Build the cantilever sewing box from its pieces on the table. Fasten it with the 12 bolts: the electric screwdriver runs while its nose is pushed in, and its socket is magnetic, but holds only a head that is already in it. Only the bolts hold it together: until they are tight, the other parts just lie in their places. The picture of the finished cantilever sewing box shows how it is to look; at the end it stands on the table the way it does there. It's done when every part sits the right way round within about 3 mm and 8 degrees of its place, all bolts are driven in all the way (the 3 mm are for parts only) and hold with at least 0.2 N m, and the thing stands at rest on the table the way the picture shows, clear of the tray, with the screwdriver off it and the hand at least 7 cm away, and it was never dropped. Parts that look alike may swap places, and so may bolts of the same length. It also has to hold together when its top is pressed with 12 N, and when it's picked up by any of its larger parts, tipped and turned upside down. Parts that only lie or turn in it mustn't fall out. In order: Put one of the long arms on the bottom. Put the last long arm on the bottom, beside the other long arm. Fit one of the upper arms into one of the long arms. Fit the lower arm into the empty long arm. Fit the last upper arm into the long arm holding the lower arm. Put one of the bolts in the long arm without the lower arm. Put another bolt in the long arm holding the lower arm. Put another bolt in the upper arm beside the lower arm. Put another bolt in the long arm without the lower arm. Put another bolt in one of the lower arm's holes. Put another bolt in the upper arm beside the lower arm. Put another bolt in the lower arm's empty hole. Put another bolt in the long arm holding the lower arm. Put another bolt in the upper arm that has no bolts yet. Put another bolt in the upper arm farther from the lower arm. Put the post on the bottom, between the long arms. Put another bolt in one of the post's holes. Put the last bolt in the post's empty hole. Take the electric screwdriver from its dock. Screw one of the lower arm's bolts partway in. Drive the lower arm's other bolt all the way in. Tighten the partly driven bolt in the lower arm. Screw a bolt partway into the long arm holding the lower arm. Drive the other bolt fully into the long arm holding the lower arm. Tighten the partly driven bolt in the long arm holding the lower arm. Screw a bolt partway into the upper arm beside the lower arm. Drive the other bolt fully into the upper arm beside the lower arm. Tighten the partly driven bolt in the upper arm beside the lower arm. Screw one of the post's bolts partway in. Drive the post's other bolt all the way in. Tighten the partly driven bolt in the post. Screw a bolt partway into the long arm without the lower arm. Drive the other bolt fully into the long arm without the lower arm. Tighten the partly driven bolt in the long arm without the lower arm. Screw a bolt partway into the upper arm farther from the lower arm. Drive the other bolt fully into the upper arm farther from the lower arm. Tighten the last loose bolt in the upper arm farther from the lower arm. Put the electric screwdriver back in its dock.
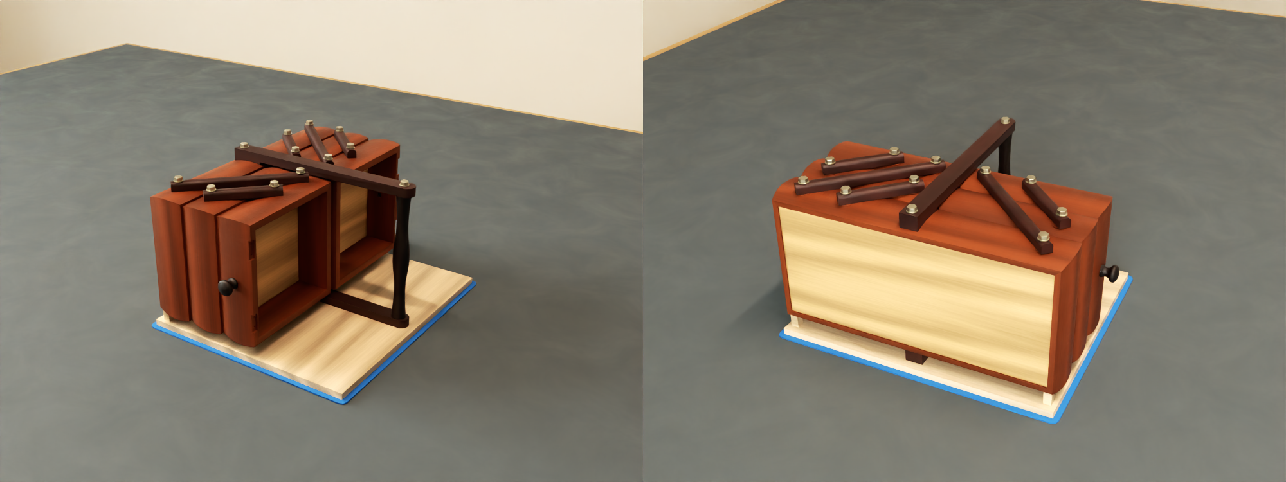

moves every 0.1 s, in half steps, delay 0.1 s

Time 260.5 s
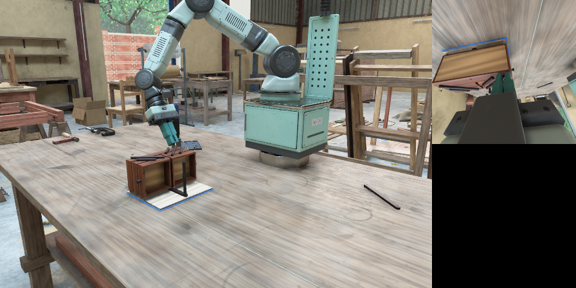C515 R465565504538584462570500572006e486449545

R500504502
hold
R500502500
hold
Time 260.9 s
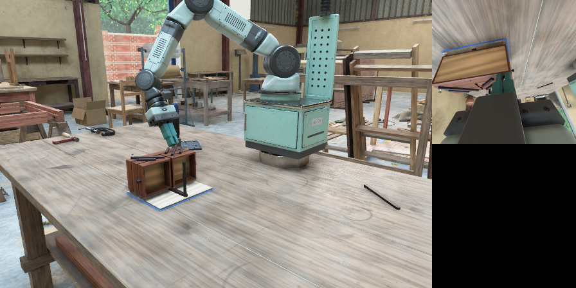C515 R465566504538584462570500572006e486450546

hold
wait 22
R502500500500500500506
hold
R500500500
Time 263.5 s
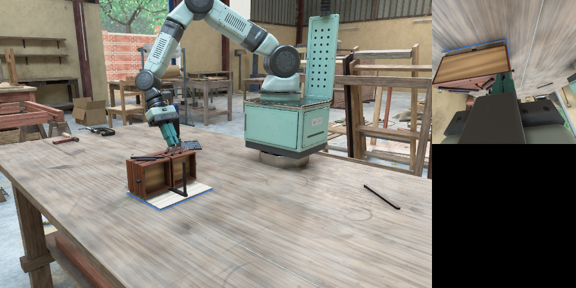C515 R465566504538584462570500572006e485450546

hold
R500498500
R500484500
R499466502502502500500
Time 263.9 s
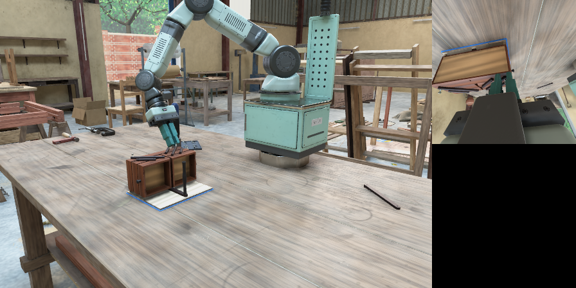C515 R465566504538584462570500572012e486450546

R499444513506508499500
R500430525510514498500
R500416541515524494500
R501408553521534493500
